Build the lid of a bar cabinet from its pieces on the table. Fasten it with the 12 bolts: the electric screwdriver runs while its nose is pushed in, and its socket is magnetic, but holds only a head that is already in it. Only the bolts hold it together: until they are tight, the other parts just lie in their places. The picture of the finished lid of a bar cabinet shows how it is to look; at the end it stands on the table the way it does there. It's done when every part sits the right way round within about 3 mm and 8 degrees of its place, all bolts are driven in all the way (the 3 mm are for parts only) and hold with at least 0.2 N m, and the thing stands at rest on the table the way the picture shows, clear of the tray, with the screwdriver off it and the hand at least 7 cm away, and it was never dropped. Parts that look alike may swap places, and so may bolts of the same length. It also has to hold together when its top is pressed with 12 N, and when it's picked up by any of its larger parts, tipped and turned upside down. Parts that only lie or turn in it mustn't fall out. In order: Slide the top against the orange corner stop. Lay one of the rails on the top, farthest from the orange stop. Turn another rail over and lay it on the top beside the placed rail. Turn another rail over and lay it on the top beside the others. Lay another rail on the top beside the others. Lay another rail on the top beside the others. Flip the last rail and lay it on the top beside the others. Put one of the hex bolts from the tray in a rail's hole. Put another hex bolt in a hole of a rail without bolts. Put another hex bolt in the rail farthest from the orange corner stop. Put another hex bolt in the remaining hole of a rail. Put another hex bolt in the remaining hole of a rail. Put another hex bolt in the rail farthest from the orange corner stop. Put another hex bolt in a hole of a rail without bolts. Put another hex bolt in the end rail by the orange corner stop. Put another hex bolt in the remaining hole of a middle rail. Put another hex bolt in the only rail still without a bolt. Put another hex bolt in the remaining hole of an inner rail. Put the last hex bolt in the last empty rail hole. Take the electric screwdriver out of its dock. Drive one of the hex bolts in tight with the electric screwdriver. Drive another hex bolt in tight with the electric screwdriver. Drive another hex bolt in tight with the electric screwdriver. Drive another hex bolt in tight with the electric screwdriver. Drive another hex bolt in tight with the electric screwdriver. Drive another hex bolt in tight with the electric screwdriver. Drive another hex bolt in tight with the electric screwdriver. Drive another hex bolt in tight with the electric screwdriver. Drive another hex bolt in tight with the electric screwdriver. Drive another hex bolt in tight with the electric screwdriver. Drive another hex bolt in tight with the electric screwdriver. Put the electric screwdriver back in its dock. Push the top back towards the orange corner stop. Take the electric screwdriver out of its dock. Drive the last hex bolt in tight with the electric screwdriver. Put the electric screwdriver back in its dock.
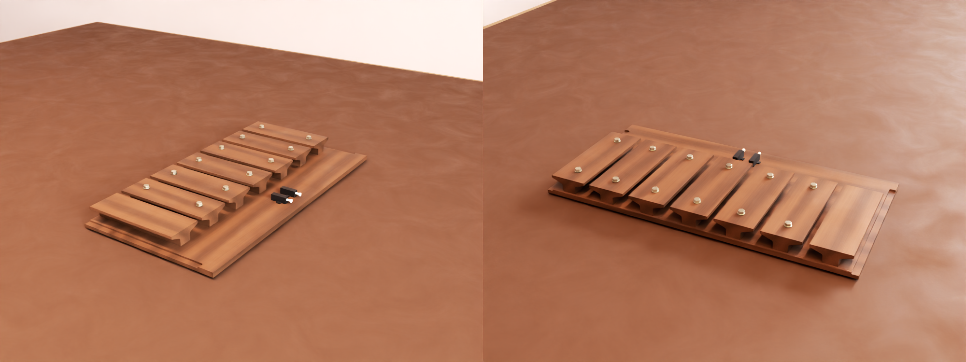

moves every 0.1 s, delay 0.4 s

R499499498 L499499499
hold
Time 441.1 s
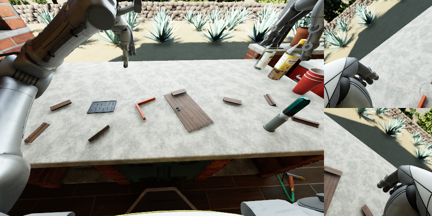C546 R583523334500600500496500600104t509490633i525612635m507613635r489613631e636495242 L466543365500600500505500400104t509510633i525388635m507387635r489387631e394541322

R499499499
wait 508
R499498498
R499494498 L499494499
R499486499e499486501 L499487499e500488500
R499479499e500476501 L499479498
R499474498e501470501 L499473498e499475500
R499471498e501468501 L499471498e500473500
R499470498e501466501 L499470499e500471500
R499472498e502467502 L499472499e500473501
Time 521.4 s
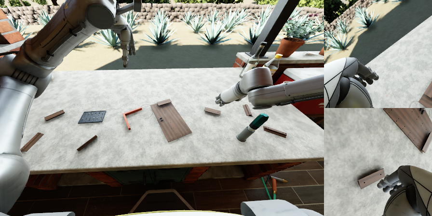C546 R597601365563560550424562521104t509490633i525612635m506613635r489613631e628504280 L466542365500600500505500400104t509510633i525388635m507387635r489387631e394541321

R519494484511537500500
R517493486512534499500
R515492487512530498500
R512492489511526498500
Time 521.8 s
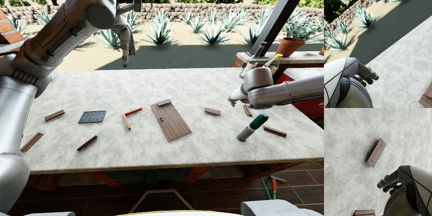C546 R611601355578562504454554571104t509490633i525612635m506613635r489613631e628503280 L466542365500600500505500400104t509510633i525388635m507387635r489387631e394541321

R510493490510522497500
R509494492509518497500
R506495494508514498500
R504496495506511498500
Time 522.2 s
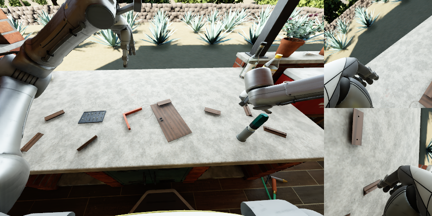C546 R619598348572564473502537593104t509490633i525612635m506613635r489613631e628503279 L466543365500600500505500400104t509510633i525388635m507387635r489387631e394541321

R503496496504507498500
R501497497502503499500
hold
R499499499
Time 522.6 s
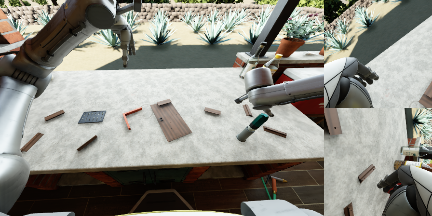C546 R623596345565567465527523593104t509490633i525612635m506613635r489613631e627503280 L466542365500600500505500400104t509510633i525388635m507387635r489387631e394541321

hold
hold
hold
hold
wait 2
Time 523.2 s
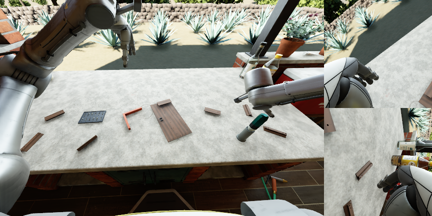C546 R624596344565567463531521593104t509490633i525612635m506613635r489613631e627503280 L466542365500600500505500400104t509510633i525388635m507387635r489387631e394541321

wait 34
Lr500509501
Lr499540495
Li501500500r500565467
Lr500553446
Lr502524454
Lr501504477
Lr501501493
Lr500499495
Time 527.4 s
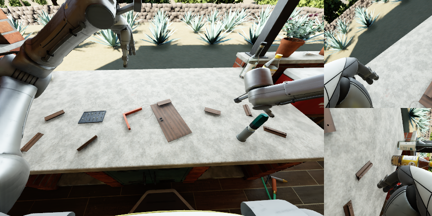C546 R623596344565567463531521593104t509490633i525612635m506613635r489613631e627503280 L466542365500600500505500400104t509510633i525388635m507387635r487434622e394541321

hold
hold
L499500499
L501502500500502500500e498500499
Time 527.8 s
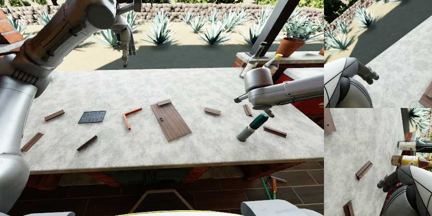C546 R623596344565567463531521593104t509490633i525612635m506613635r489613631e627503280 L466542365500600500505500400104t509510633i526388635m507387635r489458575e394541321

L504506502500504500500e496498497
Re496498504 L508514506500508500500e492497495
L512522509500512499500e490499495
L514528512501515499500
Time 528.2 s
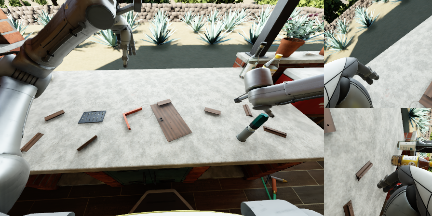C546 R623596344565567463531521593104t509490633i525612635m506613635r489613631e627503280 L466543365500600500505500400104t509510633i526388635m507387635r489456571e394541321

L515534514501517499500
L518536515500518499500
L519536515501518499500
L519537514501518499500
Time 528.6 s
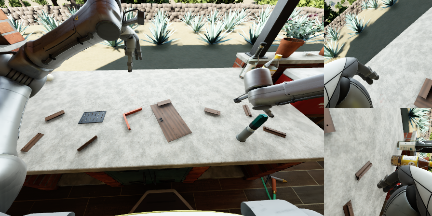C546 R623597344565567463531521593104t509490633i525612635m506613635r489613631e627503280 L471551368500600500490500400104t509510633i526388635m506387635r489456571e391540320

L519538513501518499500e510533503
L518539515501517499500
L518539516501517499500
L518539516501518499500
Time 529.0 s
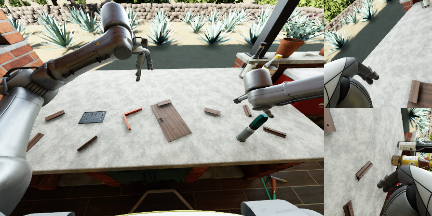C546 R623597344565567463531521593104t509490633i525612635m506613635r489613631e627503280 L479567375500600500464500407104t509510633i526388635m506387635r489456571e393550321

L517540515501518499500
L517541513501518499500
L518540513501517499500
L517542514501517499500
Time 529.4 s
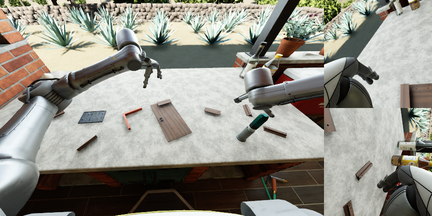C546 R623596344565567463531521593104t509490633i525612635m506613635r489613631e627502280 L487583382500600500441500419104t509510633i526388635m506387635r489456571e397561322

L517544514500517499500
L515542512501516499500
L513539511501514499500
L509534507501509499500
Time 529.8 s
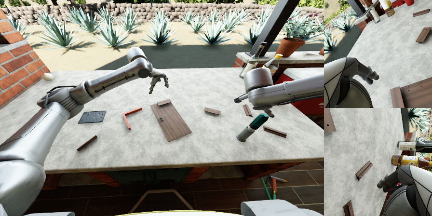C546 R623596344565567463531521593104t509490633i525612635m506613635r489613631e627502280 L495601388501600500421500438104t509510633i526388635m506387635r489456571e404570323

L505529503501505499500
L502521500
L500511499
L499504499500500500500
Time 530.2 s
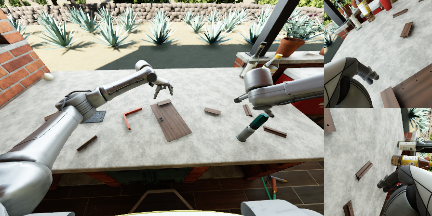C546 R623596344565567463531521593104t509490633i525612635m506613635r489613631e627502280 L501617393501600499410501456104t509510633i526388635m506387635r489456571e413576325

hold
hold
hold
hold
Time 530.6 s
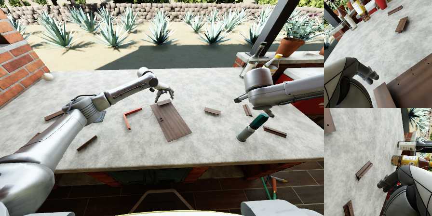C546 R623596344565567463531521593104t509490633i525612635m506613635r489613631e627502280 L502627394502600500408502460104t509510633i526388635m506387635r489456571e417581324

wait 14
L499501498
L499504498501501500500
L499508498
L499511498
L499509499
L500505499
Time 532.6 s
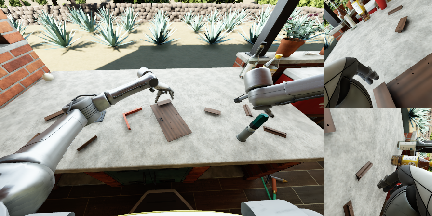C546 R623596344565567463531521593104t509490633i525612635m506613635r489613631e627502280 L502627395502600500408501460104t509510633i526388635m506387635r489456571e417581324

L500503499
L499502499
L499501499
hold
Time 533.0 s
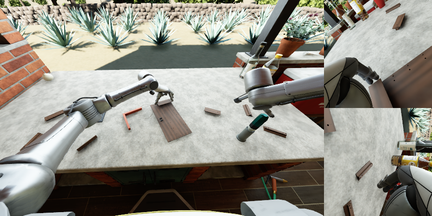C546 R623596344565567463531521593104t509490633i525612635m506613635r489613631e627502280 L502631394502600500408502461104t509510633i526388635m506387635r489456571e417583323

Lt500497501i500503501m500502500
Li500507501m500506500
Lt500499500i500509500m500509500
L499500499t500498500i500499500m501500500
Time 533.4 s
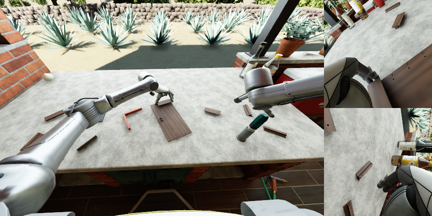C546 R623596344565567463531521593104t509490633i525612635m506613635r489613631e627502280 L502633394502600500408502461104t509510633i526388635m506387635r489456571e417584323

Lt500488503i500500501m500501501r500500498
Lt500479504i499505502m500505501r500500497
Lt500475504i499514502m500513500r500500497
Lt500478503r500500497
Lt500481501r500500497
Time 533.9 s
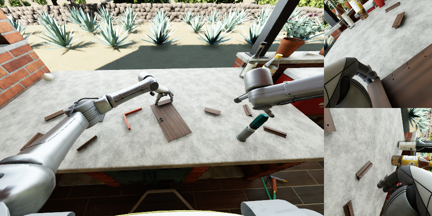C546 R623596344565567463531521593104t509490633i525612635m506613635r489613631e627502280 L502633394501600500408502461103t509511633i526392635m507393635r489456571e417584323

Lt500480502r500500497
L499499498t500480502r500499497
Lt499480502r500499497
Lt499480502r500499497
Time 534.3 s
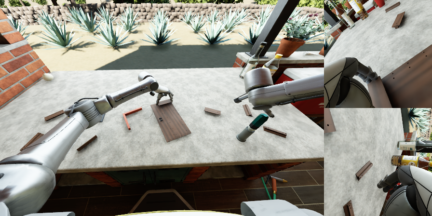C546 R623596344565567463531521593104t509490633i525612635m506613635r489613631e627502280 L502633394501600500408501461092t510503635i526394636m507395636r489456568e417584323

Lt499480502r500499497
Lt499480502
Lt499480502r500499499
Lt499480502r500499499
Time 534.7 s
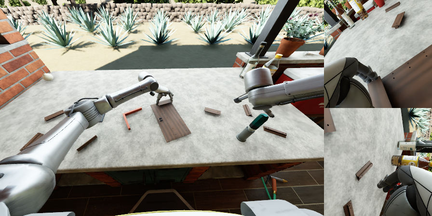C546 R623596344565567463531521593104t509490633i525612635m506613635r489613631e627502280 L502633394501600500408501461092t510502635i526394636m507395636r489455564e417584323

L499499496t499480502
L499499492t499480502
L498499488t499480502
L496499485500501500500t499480502
L493498481500502500500t499480502
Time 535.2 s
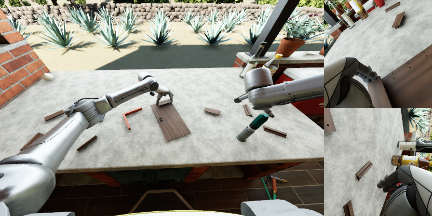C546 R623596344565567463531521593104t509490633i525612635m506613635r489613631e627502280 L502633394501600500408502461092t510502635i526394636m507395636r489454560e417584323

L491498478500503499500t499480502e482502493
L490499479t499480502
L489499482500502500500t499480502
L485499482t499480502
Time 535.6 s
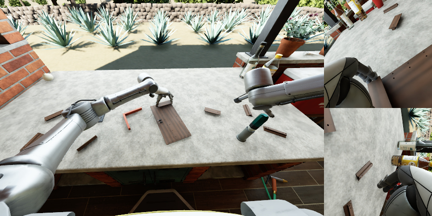C546 R623596344565567463531521593104t509490633i525612635m506613635r489613631e627502280 L502633390501600501408501461092t510502635i526394636m507395636r489453560e414586321

L481499481500500500500t499480502
L477499482499498500500t499480502
L474499485499497500500t499480502
L473500488500497500500t499481502
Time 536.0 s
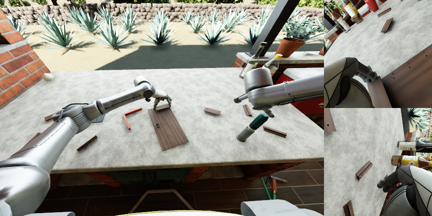C546 R623596344565567463531521593104t509490633i525612635m506613635r489613631e627502280 L498633381502600501407502464092t510502635i526394636m507395636r489453560e406587318

L473499490500497500500t499481502
L472499492499497500500t499481502
L472499494499497500500t499481502
L473499497500498500500t499481502
